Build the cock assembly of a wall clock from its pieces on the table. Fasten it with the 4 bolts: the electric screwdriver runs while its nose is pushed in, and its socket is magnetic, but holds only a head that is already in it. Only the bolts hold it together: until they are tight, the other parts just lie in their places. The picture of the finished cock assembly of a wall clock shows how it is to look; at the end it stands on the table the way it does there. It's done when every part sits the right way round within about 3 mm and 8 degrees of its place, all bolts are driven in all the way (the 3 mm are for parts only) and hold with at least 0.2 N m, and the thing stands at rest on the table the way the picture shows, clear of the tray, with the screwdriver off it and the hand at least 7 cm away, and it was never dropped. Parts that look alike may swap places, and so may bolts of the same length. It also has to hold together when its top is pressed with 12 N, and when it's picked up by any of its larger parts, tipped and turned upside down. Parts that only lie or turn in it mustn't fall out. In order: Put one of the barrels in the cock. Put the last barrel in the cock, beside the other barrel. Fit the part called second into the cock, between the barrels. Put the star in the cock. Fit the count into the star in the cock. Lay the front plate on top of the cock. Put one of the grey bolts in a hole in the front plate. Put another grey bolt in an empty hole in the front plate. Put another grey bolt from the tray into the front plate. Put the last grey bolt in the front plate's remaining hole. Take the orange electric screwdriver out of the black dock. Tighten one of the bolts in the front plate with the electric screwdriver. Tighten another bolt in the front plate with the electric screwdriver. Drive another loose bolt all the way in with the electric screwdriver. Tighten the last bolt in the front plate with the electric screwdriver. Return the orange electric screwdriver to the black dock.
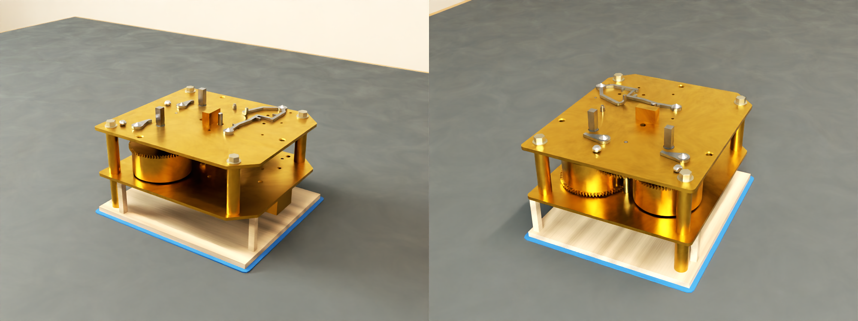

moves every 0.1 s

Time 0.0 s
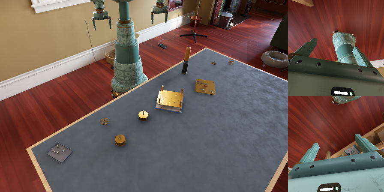C542 R418646612500600500596500528110e360568644 L535645647499600498403499476110e513597714

hold
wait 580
B502499501
B505499502
B507499504
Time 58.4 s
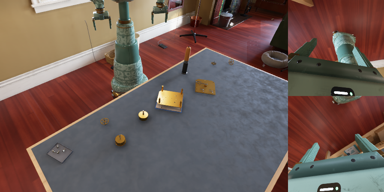C542 R418646611500600500596499528110e360568643 L535645646499600498403499476110e513597713

B508498505
B510497505
B512497506
B514496507
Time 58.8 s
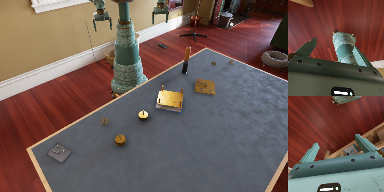C542 R420646606500600500595500530110e361568637 L536645643499600498403499474110e514597709

B516496508
B518496510
B519495510
B520495511
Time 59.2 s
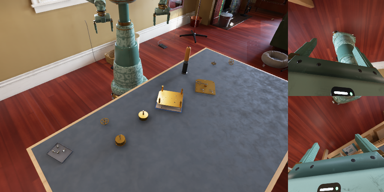C542 R424646597500600500594500533110e363568627 L539645637499600498404499472110e514597703

B522494512
B524494513
B526494513
B527494514
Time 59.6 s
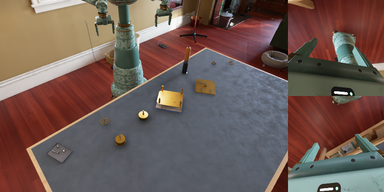C542 R428646585500600500593500536110e367568614 L542645630499600498405499468110e514597695

B528493515
B529492515
B530492516
B531493517
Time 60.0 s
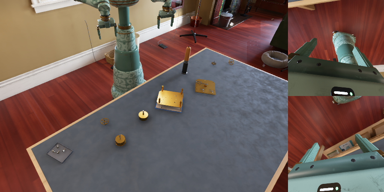C542 R435646571500600500591499541110e372568597 L546645621499600498407499464110e515597685

B532492517
L501500500 B533492517
B534492518
B534492518
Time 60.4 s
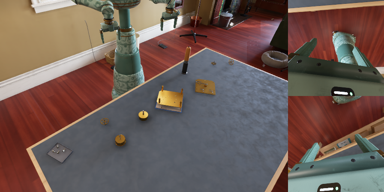C542 R443646556500600500589500545110e379568579 L551645612499600498409499459110e517597674

B534491518
B535491518
B535492518
B535492518
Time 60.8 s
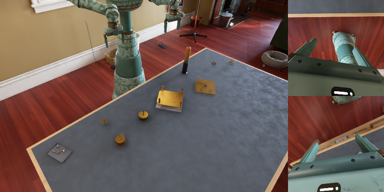C542 R452646540500600500587499550110e387568560 L557645602500600498411499454110e520597662

B535491519
B535491519
B534492518
B534492518
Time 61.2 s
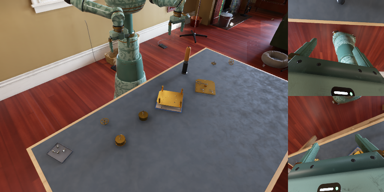C542 R462646525500600501584499555110e396568541 L564645592500600498414499449110e523597651

B534492518
B533492517
B533492517
B532492517
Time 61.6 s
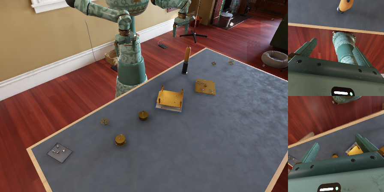C542 R472646511500600501581500559110e405568523 L570645583500600498417499445110e527597640

B530492516
B529493515
B528493515
R500499501 B527493514
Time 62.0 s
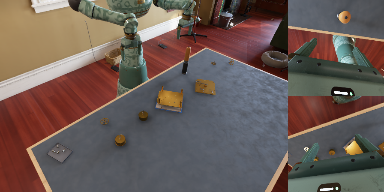C542 R482646499500600500578500563110e415568508 L577645576500600498419499441110e531597630

B526494514
B525494513
B524494512
B521495511
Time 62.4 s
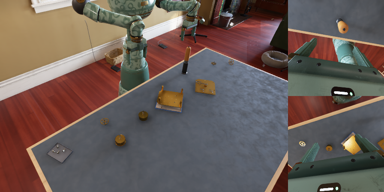C542 R490646490500600501576499565110e423568496 L582645570500600498421499438110e534597622

B519495510
B518495510
B517496509
B515496508
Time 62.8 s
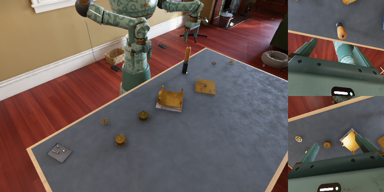C542 R497646483500600501574499568110e430568487 L586645566500600498423499436110e537597617

B513497507
B511497506
B509498504
B507498503
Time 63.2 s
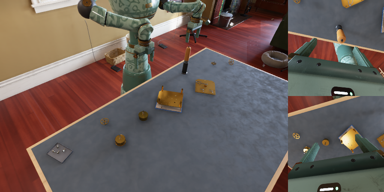C542 R500646479500600501573499569110e434568482 L589645564500600498424499435110e539597613

B505499503
hold
B501500501
hold
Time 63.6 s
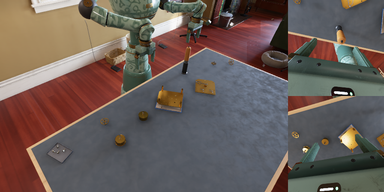C542 R502646479500600501572500569110e435568480 L589645563500600498425499434110e539597612

hold
hold
hold
hold
hold
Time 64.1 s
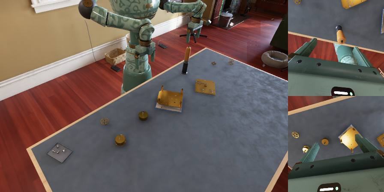C542 R502646479500600501572500569110e435568480 L589645563500600498425499434110e539597612

hold
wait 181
R500499500500500500480 L500499500
R498492495500499500500 L505492500499500499500
R495483488500497500460 L512481500499500497500
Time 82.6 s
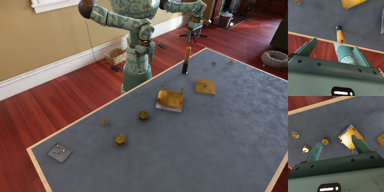C542 R501645478500600500572500570090e435567480 L590644563501600497425499434110e540597612

R492473479500496500464 L521469500498500495500
R488466473500494500469 L529461500497500494500
R486462469500493500500 L534456502497500494500
R487460467500493500497 L535455504497500493500
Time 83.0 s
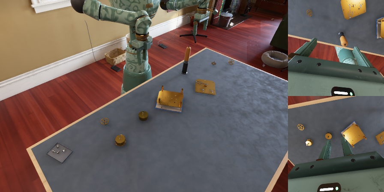C542 R497632467501600500566499575031e429558475 L601629563508599493425502434110e543596606

R487460466500493500500 L534455503496500493500
R486462465500492501500 L533456502496500493500e521492484
R486464464501492501500 L534457501497500492500
R488465463500492500500 L535458501497500492500
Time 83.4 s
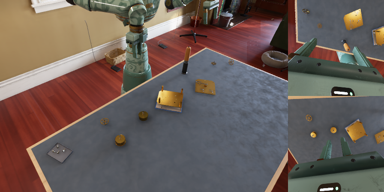C542 R491615452501600501557499582028e424548472 L616610564519597487425506434110e552592598

R489468463500493500500 L536459501496500492500
R490470465500493500500 L537460502495500491500
R491476472500494501500 L538462503496500491500
R493483481500496501500 L538465503496499492500
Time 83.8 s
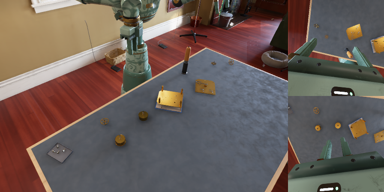C542 R486603437501600501548499588028e423543470 L632594564531593481426511434110e564586594

R496491490 L530473502497499493500
L520482501498500495500e519494509
R499500500499500500500 L510491500499500497500
hold
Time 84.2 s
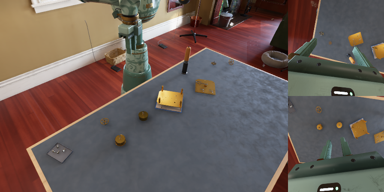C542 R485601435500600501546499589028e424542469 L641585565537590479427514433110e573583595

hold
hold
hold
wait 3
L500501501
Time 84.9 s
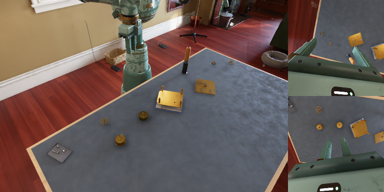C542 R485601435500600501547499589028e424542469 L641585565537590478427514433110e573583596

R498501501 L500503502e497503497
R497505501 L500506502e496506494
R498509501 L499509501e496510493
R499513501 L499513501e496513493
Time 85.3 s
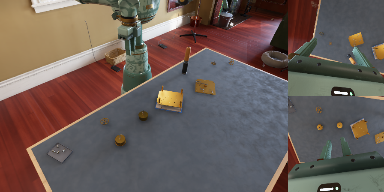C542 R485603435500600501547499588028e423544470 L641588565537590478427514433110e572585594

R500516500e500516500 L500517500e496516492
R500519500e500519499 L500519500e497519492
R500522500e500523499 L500522500e497522492
R500525500e499525500 L500525500e497524492
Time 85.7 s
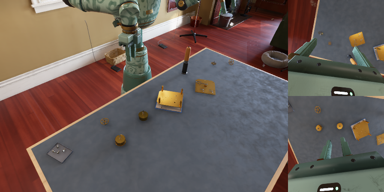C542 R485611435500600501547499588028e423552469 L641597565537590478427514433110e570593591

R499528500e499528499 L500528500e497527492
R499530501e499531499 L500530500e498531492
R500533501e499533498 L500532501e499535491
R500535500e499535497 L500535501e500539489
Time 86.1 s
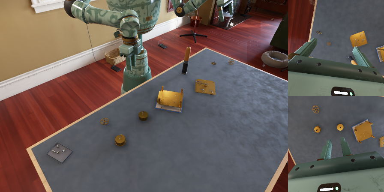C542 R485624435500600501547499588028e423565470 L642610565537590478427514433110e568604589

R500536500e498537495 L499537500e502544486
R500538500e497540493 L499538500e504549484
R500539500e496542491 L500539500e507554482
R500540501500500500500e494543489 L500540500e510559478
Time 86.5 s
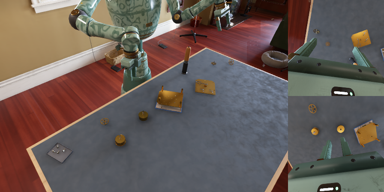C542 R485641435500600501547499589028e424580471 L642626565537590478427514433110e564615588

R500540501e493544486 L499540501e512564475
R500540500e492546483 L499540501e515570471
R500540500e490547480 L499540500e518575468
R500539500e488548477 L499539500e521579464
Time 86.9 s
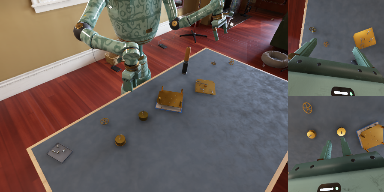C542 R485658435500600501546499589028e425595473 L642643565537590478427514433110e561627586

R500537500e487549474 L499538501e524584460
R500536500e486550472 L499538501e526588457
R501535500e484550469 L499536500e529591454
R500534500e483549466 L499534500500500499500e531594450
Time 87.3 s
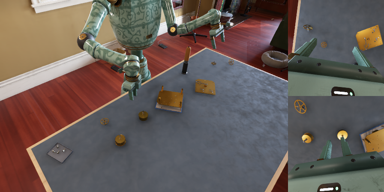C542 R485674435501600501546499589028e426608474 L642659565536591478427513433110e558637584

R500531500e481548464 L499531501e533595447
R500528500e480548463 L498528501e534597445
R500525500e480546462 L498525500e535596444
R500523500e479544461 L499523500e537595443
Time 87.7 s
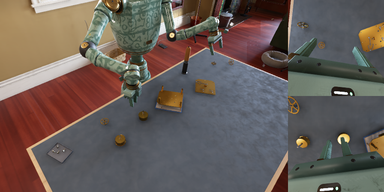C542 R485686435501600501547499589028e426619473 L642672565536591478427513433110e557647581

R500520500e480541461 L499520500e537592442
R500516500e480538462 L498517501e537588442
R500512500e480534463 L498513501e536583443
R500509500e481530464 L498510501e536577444
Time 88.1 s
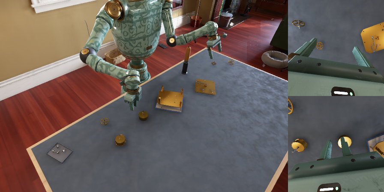C542 R484694435500600501546499589028e424627471 L642679565536591478427513433110e557656576

R501506501e483524467 L499506501e535568447
Re484519470 Le533560450
R500500500e486515473 Le530552456
Re488512476 L498500500e527545462
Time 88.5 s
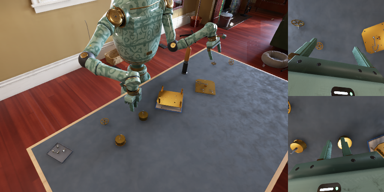C542 R485695435500600500546499589028e422631468 L642680565536591478427513433110e559663570

Re491509480 Le524538468
Re493507484 L500501500500500499500e521531474
Re494505488 Le517524479
Re496503491 Le513517484
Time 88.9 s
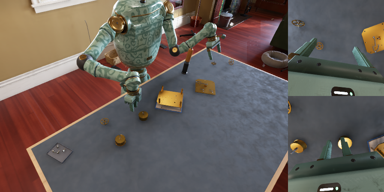C542 R485695435500600501547499589028e420633464 L642680565538590478427514433110e563670565

hold
hold
hold
hold
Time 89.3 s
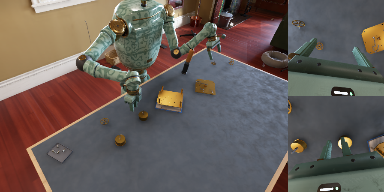C542 R485695435500600501547499589028e420633463 L642680565538590478427514433110e565672562

hold
hold
R499500497
R495498489
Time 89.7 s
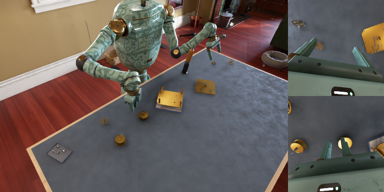C542 R484695435500600501547499589028e420633463 L642680565538590478427514433110e565672562

R491497478
R487496466
R485496459
R484495456
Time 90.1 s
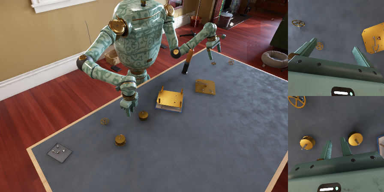C542 R479694422500600501547498588028e422633462 L642680565538590478427514433110e565672562

R483497456
R484500456
R484505457
R485506459
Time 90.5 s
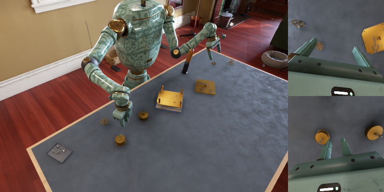C542 R472694403501600502546498589028e429635460 L642680565538590478427514433110e565672562

R486505465
R491503476
R495501486
R498500493
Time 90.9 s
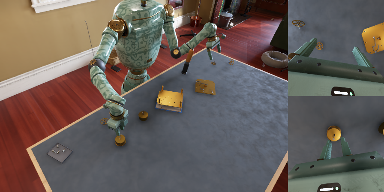C542 R468695393501600502546498589028e438636457 L642680565538590478427514433110e565672562

hold
R500500500500500500500
hold
hold
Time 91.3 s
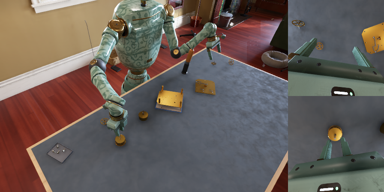C542 R468695392501600502546498589028e438636457 L642680565538590478427514433110e565672562

hold
hold
hold
R500499500
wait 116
Le503504501
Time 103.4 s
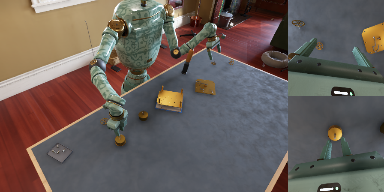C542 R468695392501600502546498589028e438636457 L641680565538590478427514433110e565672562

Le506511510
Le508514519
Le508514524
Le509513525
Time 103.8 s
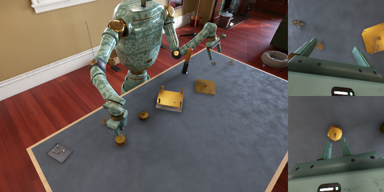C542 R468695392501600501546498589028e438636457 L641680565538590478427515433110e568677569

Le509512523
hold
R500500500
hold
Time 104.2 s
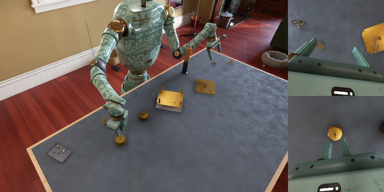C542 R468695392501600502546498589028e438636457 L642680565538590478427514433110e570680575

hold
hold
hold
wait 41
L502498500499500499500e503502506
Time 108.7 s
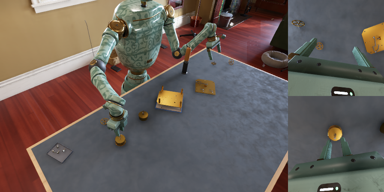C542 R468695392501600502546498589028e438636457 L642680565538590478427514433110e570680575

L506494500499499497500
L511488500498498495500e513504518
L516483499497499493500e519504527
L517480497496499491500e524504536
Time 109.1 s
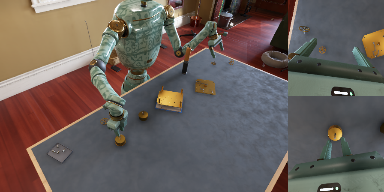C542 R468695392501600502546498589028e438636457 L647675564545586476430518431110e575681582

L516479495495500491500e527502543
L512481493495502493500e529499549
L506487492497503495500e529494553
L499495493498503498500e528489556
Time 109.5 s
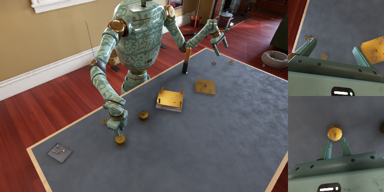C542 R468695392501600502546498589028e438636457 L651669561553580471430521432110e587680601

L493503494499504502500e526484556
L489510498501503505500e523479553
L486516503503502508500e520476549
L484519507503500509500e517476543
